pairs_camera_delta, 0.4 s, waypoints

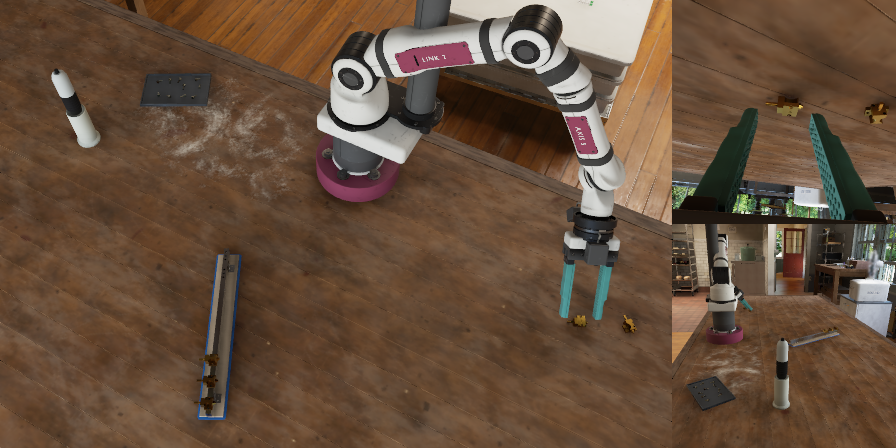R 426 151 1162, -4 96 29, 100 5 -4, 46. Camera 1848, -1 -55 -84

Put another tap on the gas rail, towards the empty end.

position x=-1 y=+11 z=+7 rotation rx=+0.0 ry=+0.3 rz=+0.4
